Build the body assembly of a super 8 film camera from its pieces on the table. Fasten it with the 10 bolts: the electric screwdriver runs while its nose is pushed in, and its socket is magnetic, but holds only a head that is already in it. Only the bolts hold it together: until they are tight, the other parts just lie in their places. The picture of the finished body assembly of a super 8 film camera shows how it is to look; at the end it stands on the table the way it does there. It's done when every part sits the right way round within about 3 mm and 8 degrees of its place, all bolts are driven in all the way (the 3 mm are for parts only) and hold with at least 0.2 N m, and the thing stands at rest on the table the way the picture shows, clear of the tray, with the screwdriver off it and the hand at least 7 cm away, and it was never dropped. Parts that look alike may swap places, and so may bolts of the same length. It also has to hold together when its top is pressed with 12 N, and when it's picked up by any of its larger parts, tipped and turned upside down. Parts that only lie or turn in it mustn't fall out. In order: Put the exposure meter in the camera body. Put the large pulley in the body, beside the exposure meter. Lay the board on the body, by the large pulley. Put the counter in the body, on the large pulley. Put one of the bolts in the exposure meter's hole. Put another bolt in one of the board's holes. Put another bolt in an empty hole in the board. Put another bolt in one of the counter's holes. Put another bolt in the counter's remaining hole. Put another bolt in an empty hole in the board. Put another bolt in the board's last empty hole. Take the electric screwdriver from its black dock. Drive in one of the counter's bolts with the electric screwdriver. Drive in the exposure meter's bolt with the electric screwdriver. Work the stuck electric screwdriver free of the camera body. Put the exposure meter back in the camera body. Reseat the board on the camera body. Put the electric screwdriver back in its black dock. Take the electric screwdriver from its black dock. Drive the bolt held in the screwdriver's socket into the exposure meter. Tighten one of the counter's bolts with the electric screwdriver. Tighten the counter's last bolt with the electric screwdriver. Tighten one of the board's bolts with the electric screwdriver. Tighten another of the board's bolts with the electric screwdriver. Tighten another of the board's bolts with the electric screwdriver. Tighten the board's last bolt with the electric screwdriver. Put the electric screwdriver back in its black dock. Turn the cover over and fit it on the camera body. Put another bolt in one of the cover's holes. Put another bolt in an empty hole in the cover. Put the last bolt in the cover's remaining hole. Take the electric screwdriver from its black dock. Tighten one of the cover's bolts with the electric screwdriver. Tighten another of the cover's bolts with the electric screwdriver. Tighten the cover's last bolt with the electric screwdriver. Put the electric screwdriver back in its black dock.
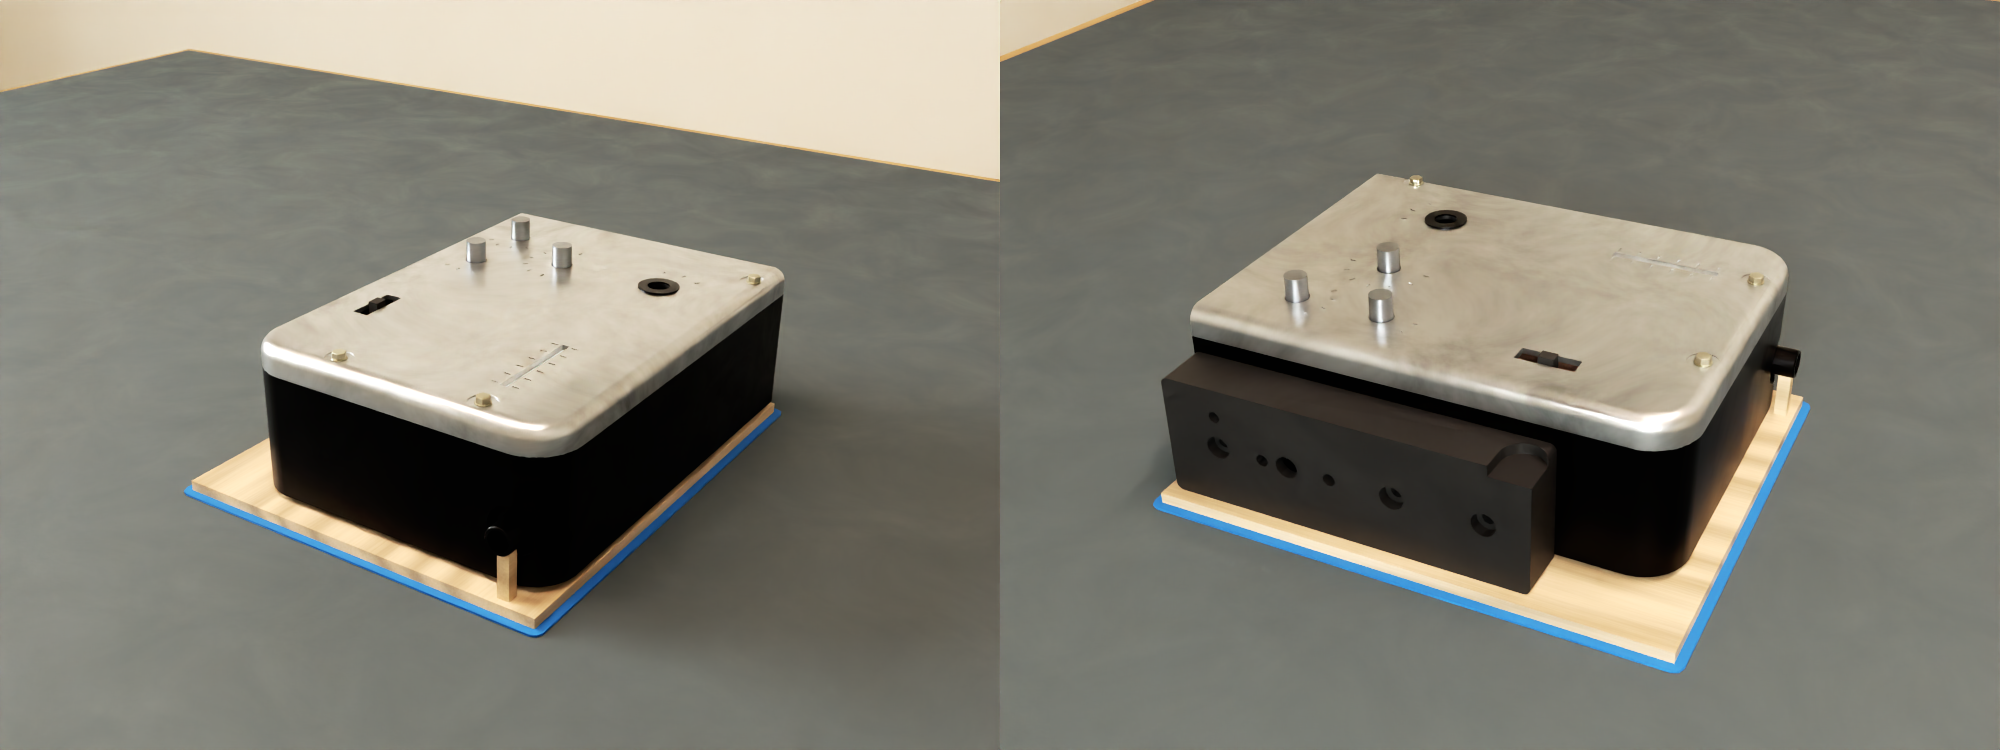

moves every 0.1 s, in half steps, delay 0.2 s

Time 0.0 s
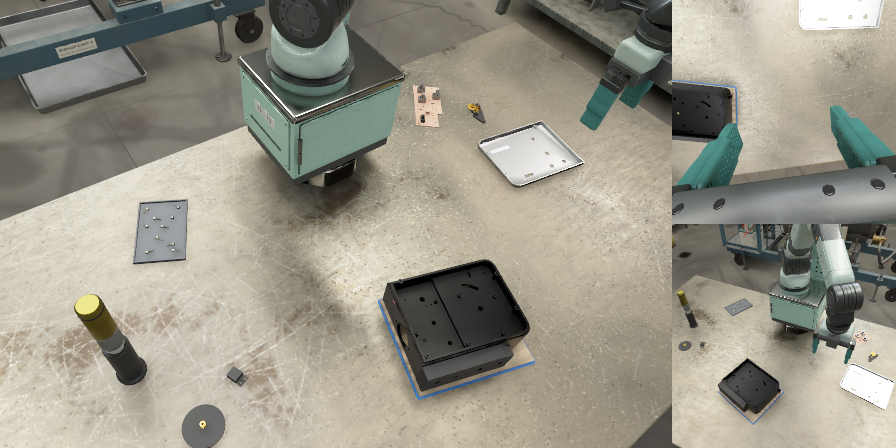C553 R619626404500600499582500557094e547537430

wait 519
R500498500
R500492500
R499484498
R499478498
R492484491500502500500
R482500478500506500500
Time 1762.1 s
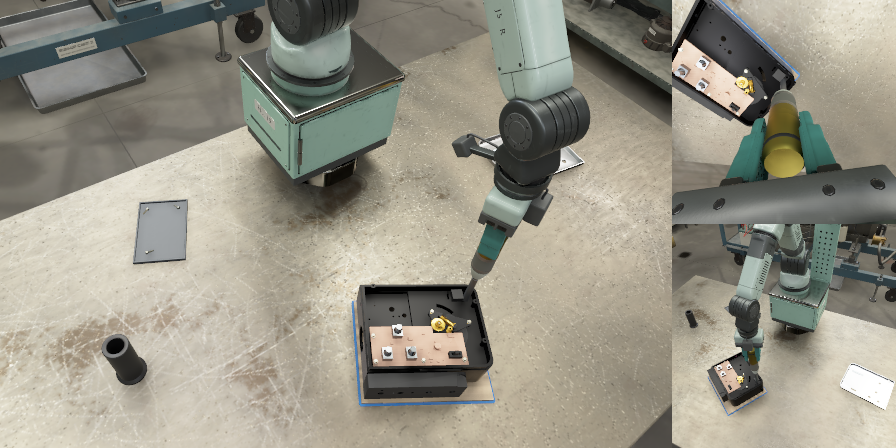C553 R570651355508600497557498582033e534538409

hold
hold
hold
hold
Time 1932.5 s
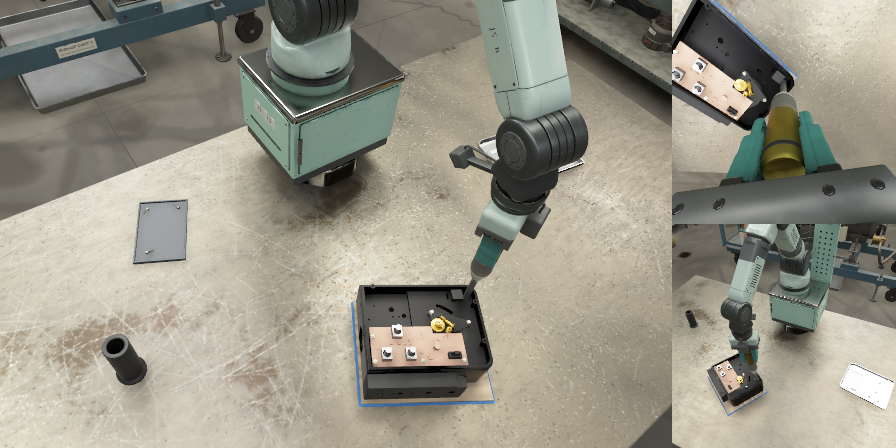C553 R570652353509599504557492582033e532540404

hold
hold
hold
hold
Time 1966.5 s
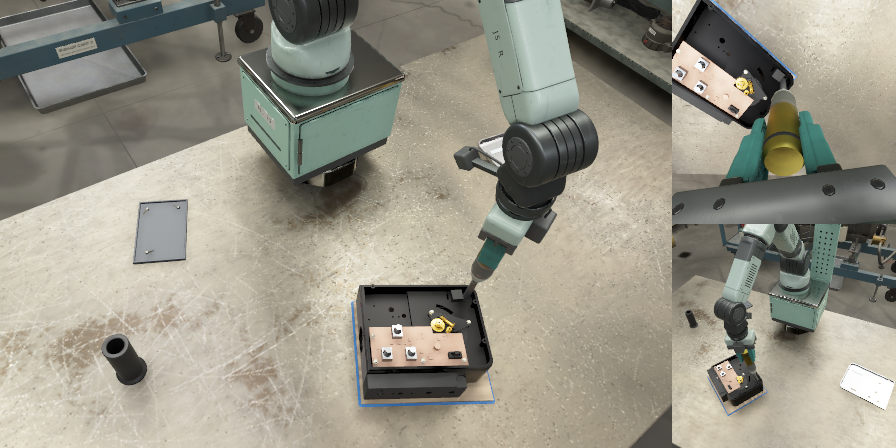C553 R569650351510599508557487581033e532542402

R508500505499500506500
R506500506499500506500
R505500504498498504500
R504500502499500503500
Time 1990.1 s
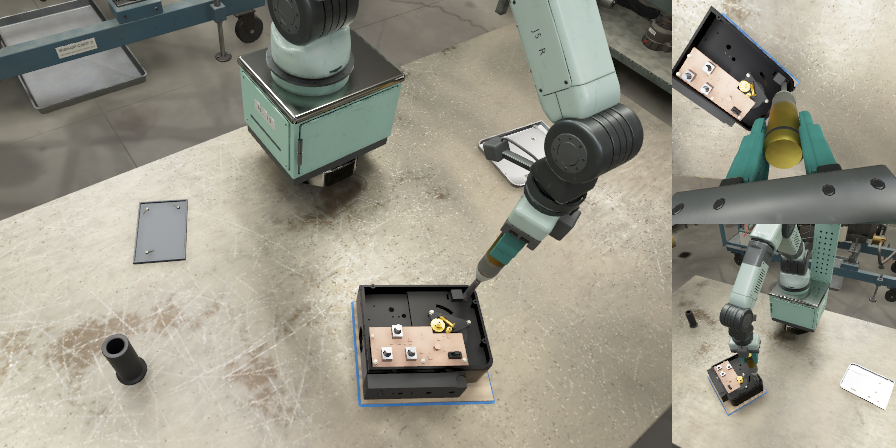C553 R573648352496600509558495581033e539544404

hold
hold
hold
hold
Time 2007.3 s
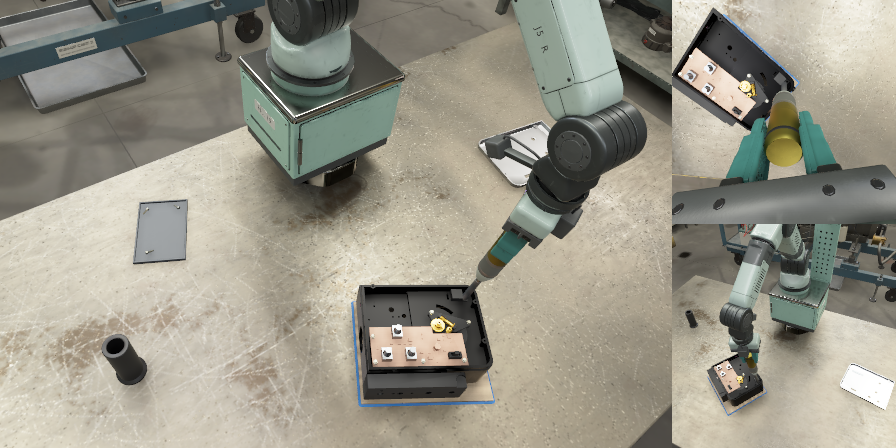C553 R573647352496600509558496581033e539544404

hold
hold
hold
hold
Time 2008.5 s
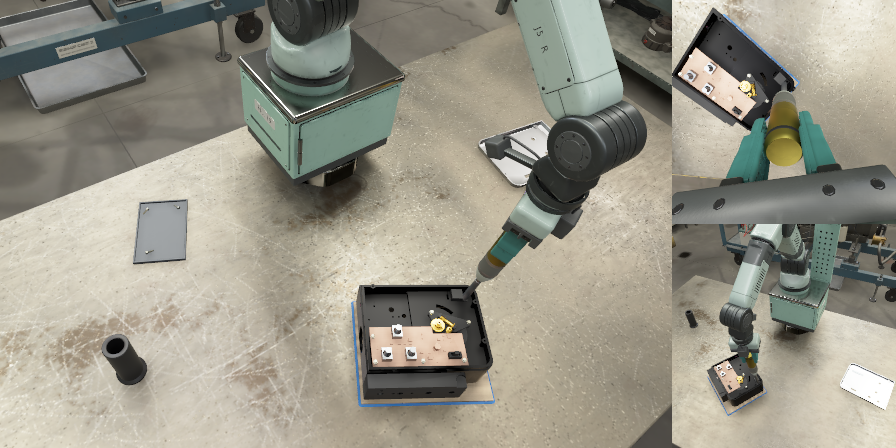C553 R573647352496600509558496581033e539544404

hold
hold
hold
hold
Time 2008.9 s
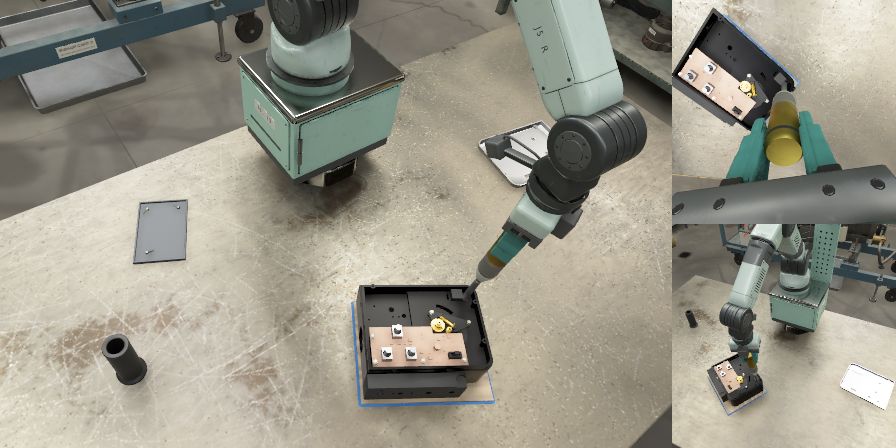C553 R573647352495600509558496581033e539544404

hold
hold
R502500499
R500500500
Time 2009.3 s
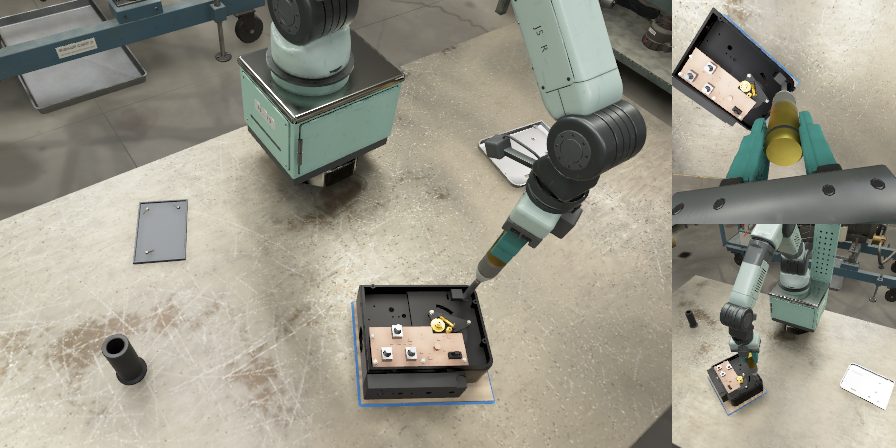C553 R573647352496600509558496581033e539544404

R500498500
R500498500497500499500
R502496499
hold
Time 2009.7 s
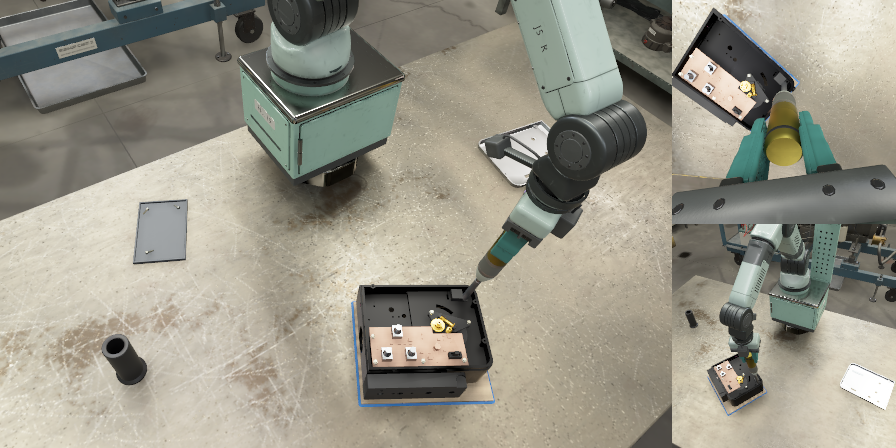C553 R573647352496600508558496581033e539544405

hold
hold
hold
hold
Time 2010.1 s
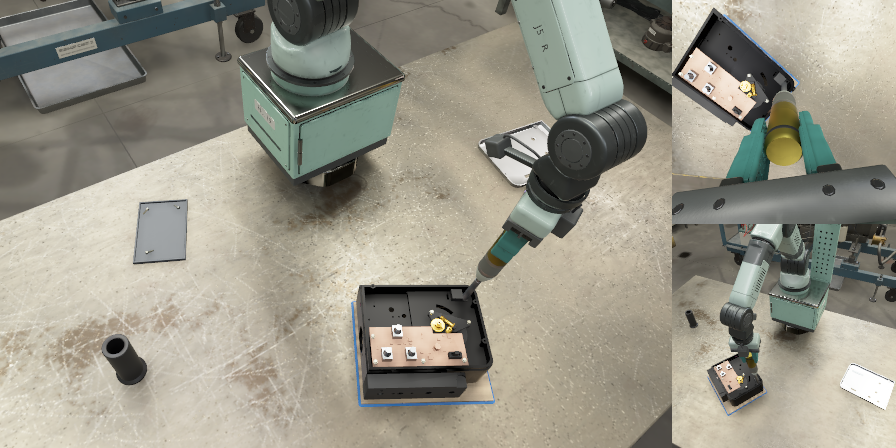C553 R573647352496600509559496581033e539544404

hold
hold
R500496500
R498496504496500498500
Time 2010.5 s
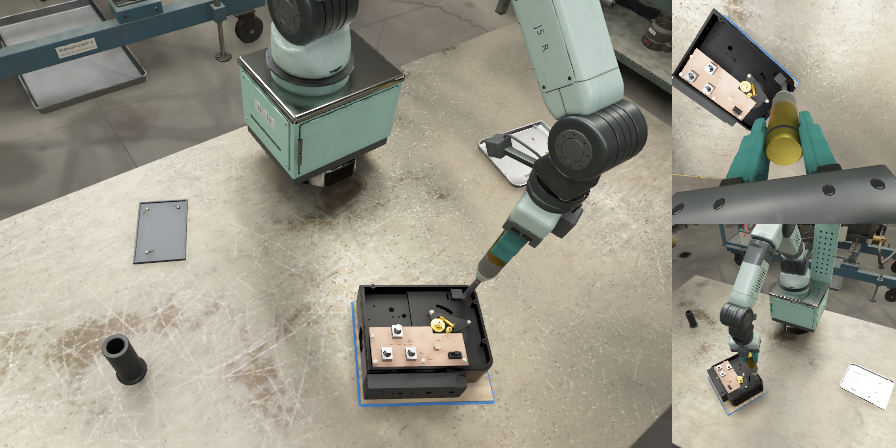C553 R573647352495600508558496581033e539544404

R497496507493500497500
R496496509493500497500
R497496507493500497500
hold
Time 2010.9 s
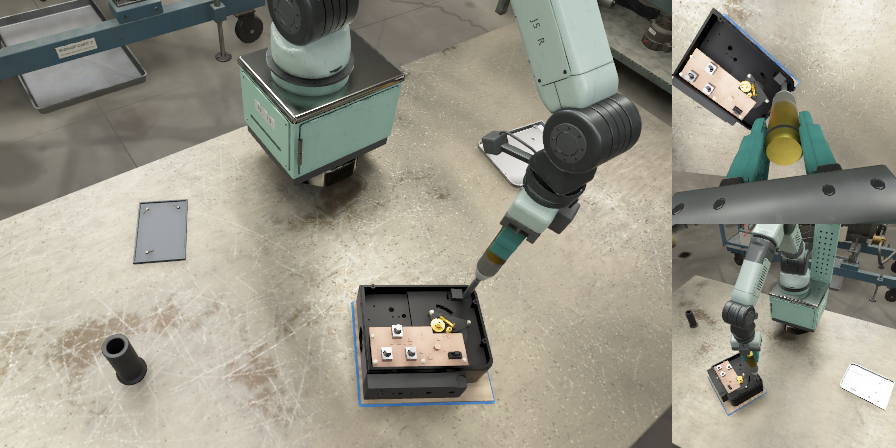C553 R573646353497600506558497581033e538542406

hold
hold
hold
R499498498
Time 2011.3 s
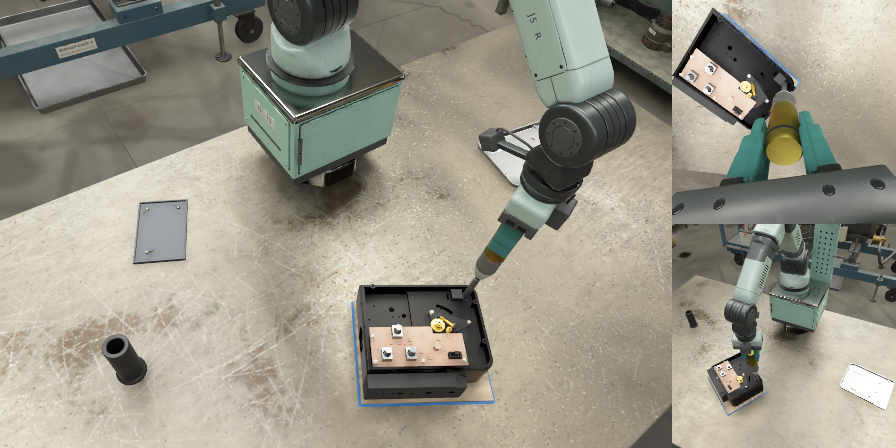C553 R572646354497600505558498581033e538541407

R500496500
hold
hold
hold
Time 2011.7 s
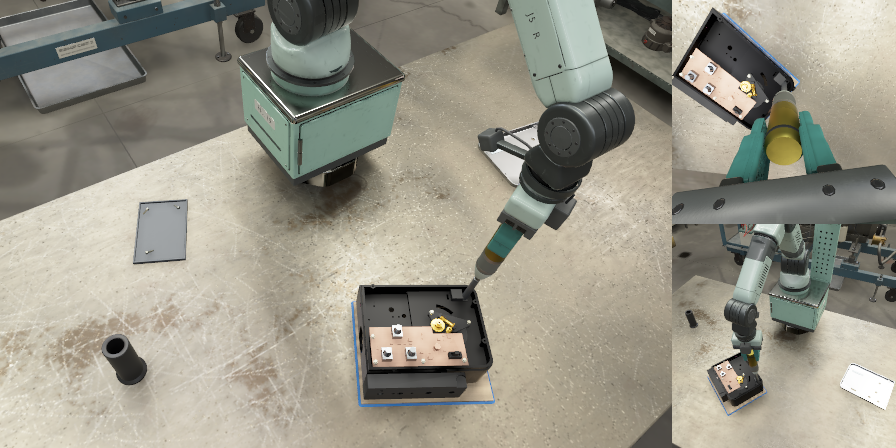C553 R572646354497600505558498581033e538541407

R501496497
R503498493500500500500
R504498491503500501500
R504500491504500502500
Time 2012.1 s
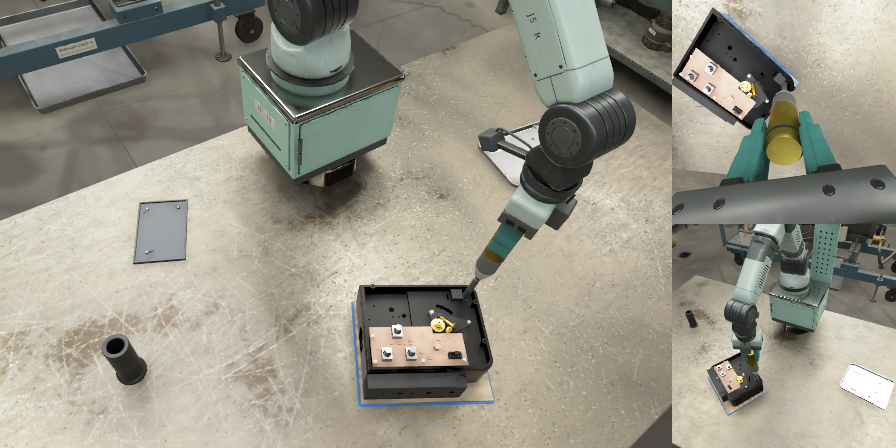C553 R572646354497600505558498581033e538541407

R505500492
hold
hold
R499500498
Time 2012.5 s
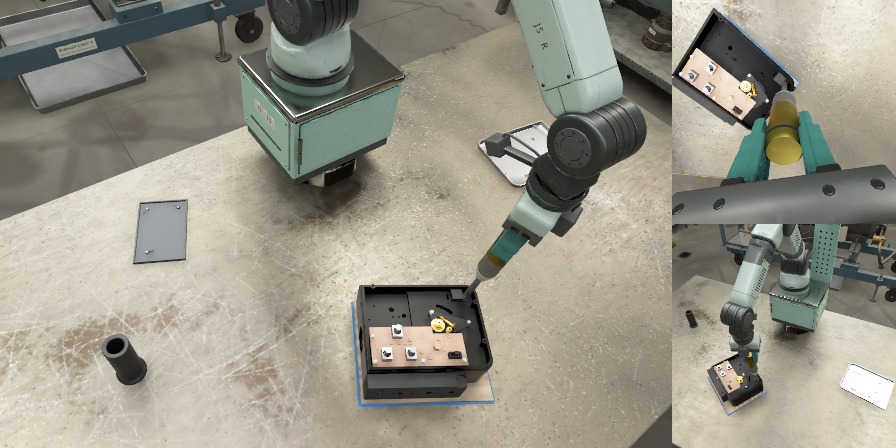C553 R573647352495600508558496581033e539543405

hold
hold
hold
hold
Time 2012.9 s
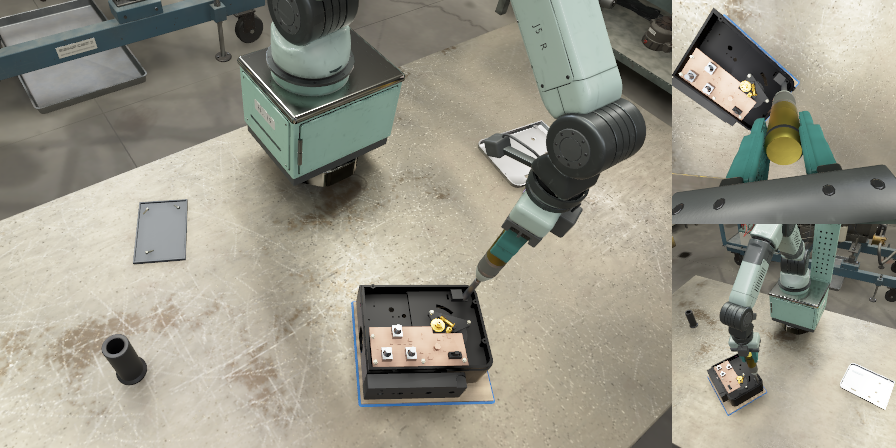C553 R573646352496600508558496581033e539543404

hold
hold
R501500497500500500500
R503500493501500502500
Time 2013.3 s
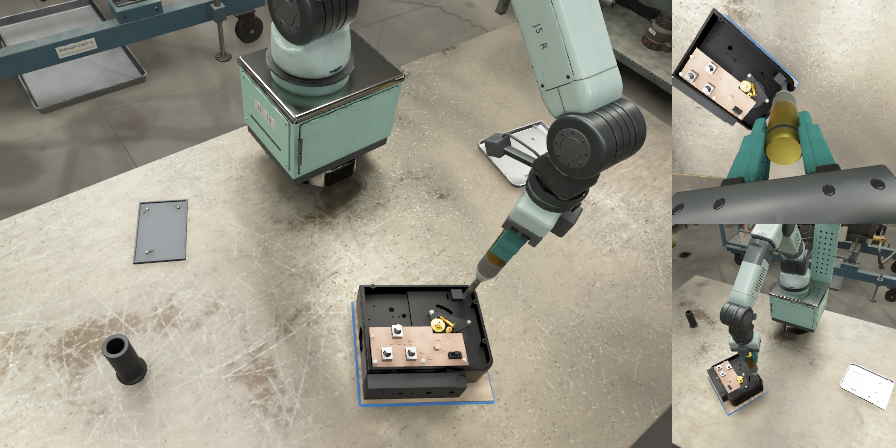C553 R573646352496600508558496581033e539543405

R505500492501500502500
R504498491503500501500
R504498491503500501500
R503498493
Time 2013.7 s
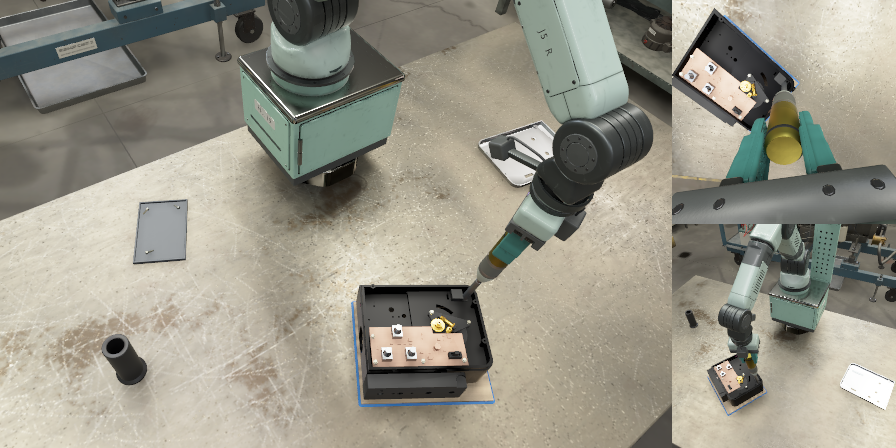C553 R574646351494599510558495581033e540545403

hold
R502498496500500500500
Re507502503
hold
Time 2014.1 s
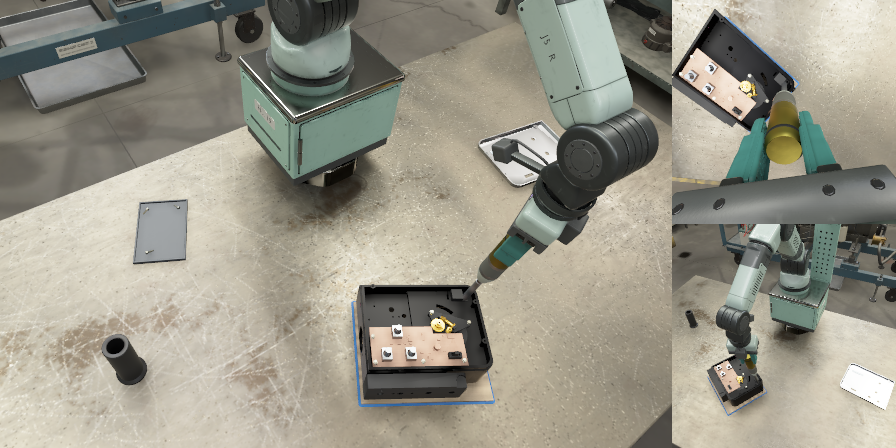C553 R574646350494599512559494581033e540546402

hold
R500500496
R501498497
hold
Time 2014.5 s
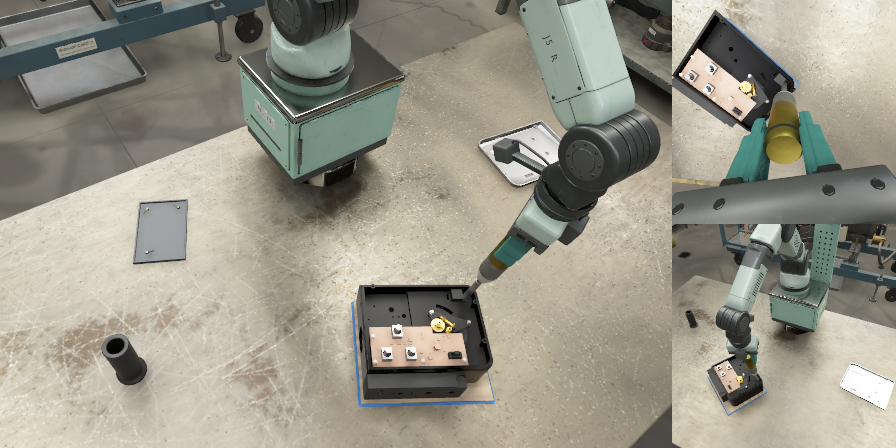C553 R574646350493599512559494581033e541546402

hold
R501498497496500498500
R499496503495500496500
R498494504493500497500
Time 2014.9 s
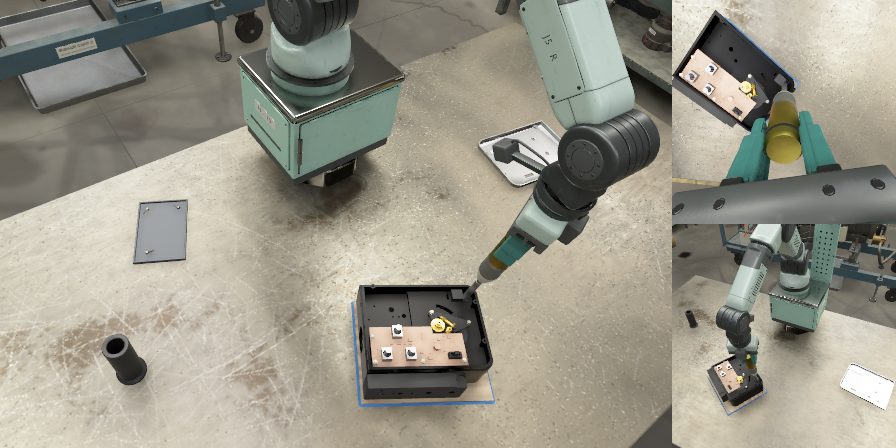C553 R574646351494599512559494581033e541546403

R499494506493500497500
R499494503
R500494500496500498500
hold
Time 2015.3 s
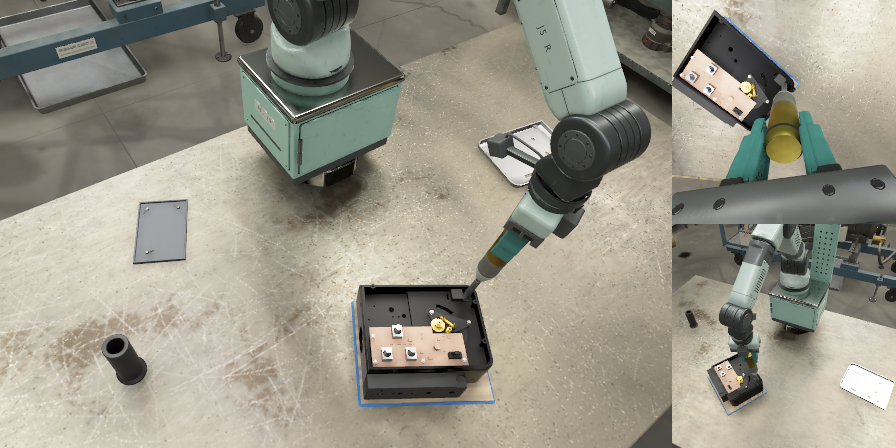C553 R573646352495599509559496581033e540544405

hold
hold
hold
hold
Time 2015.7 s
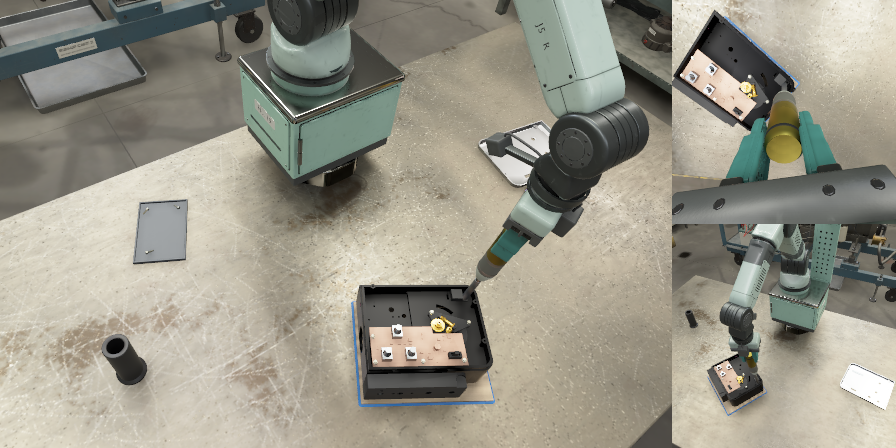C553 R573646352495599509559496581033e540544405

hold
hold
hold
hold
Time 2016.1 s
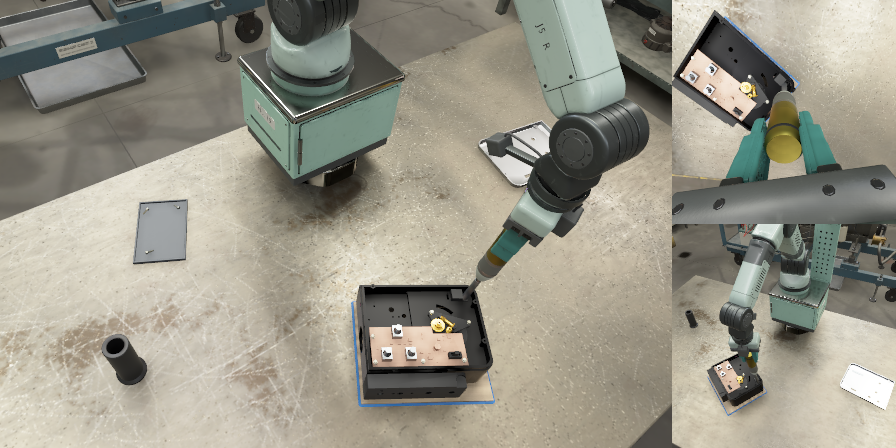C553 R573646352495599509559496581033e540544405

hold
hold
hold
hold
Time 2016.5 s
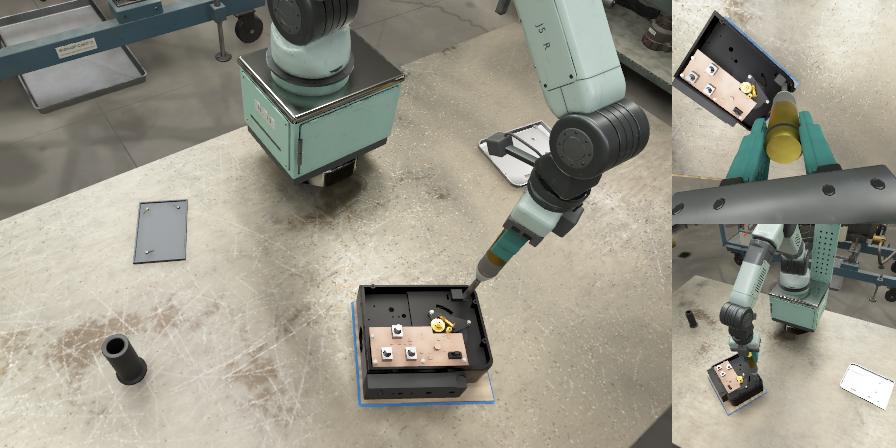C553 R573646352495599509559496581033e540544405

hold
hold
hold
hold
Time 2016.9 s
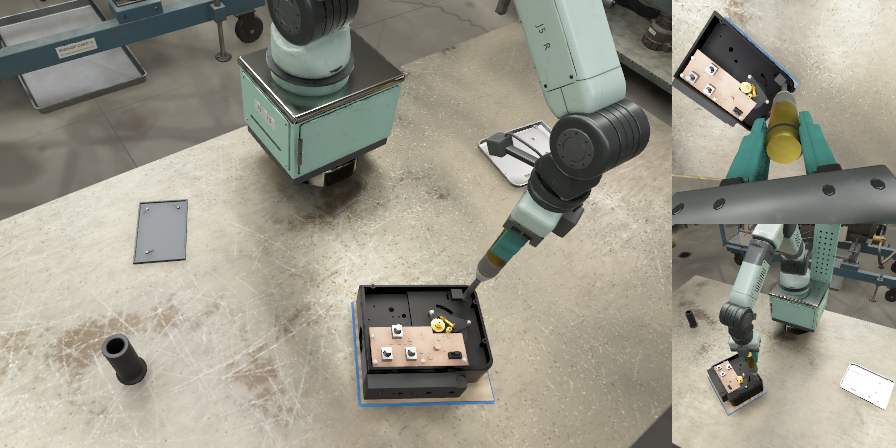C553 R573646352495599509559496581033e540544405

hold
hold
hold
hold
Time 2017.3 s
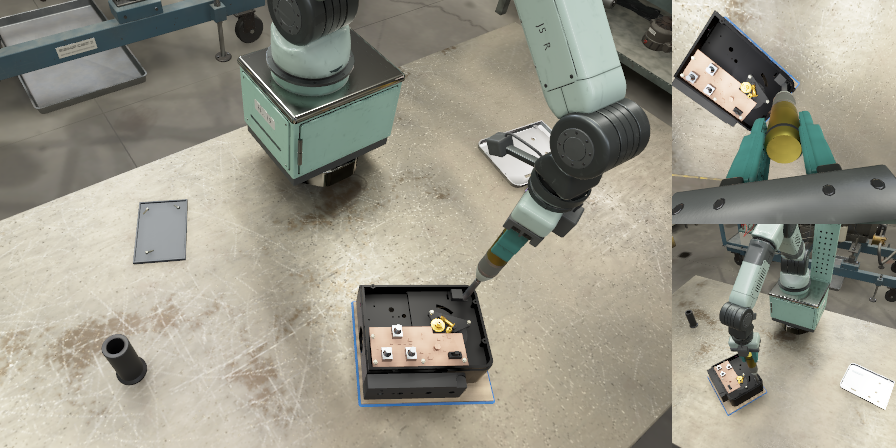C553 R573646352495599509559496581033e540544405

hold
hold
hold
hold
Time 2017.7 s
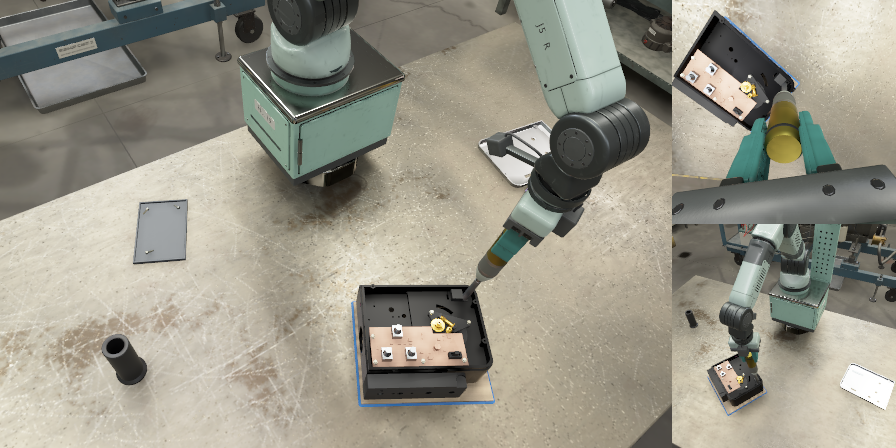C553 R573646352495599509559496581033e540544405

hold
hold
R502498499
hold
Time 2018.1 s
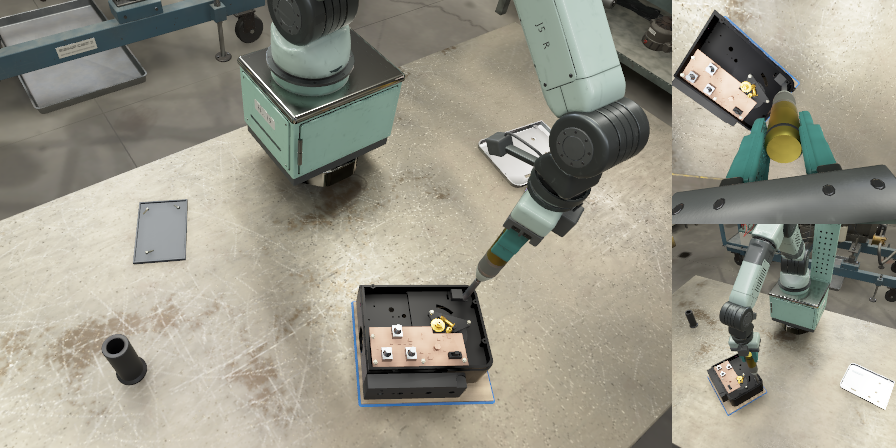C553 R573646352495599509559496581033e539543405

R501496497
R501496497
hold
hold
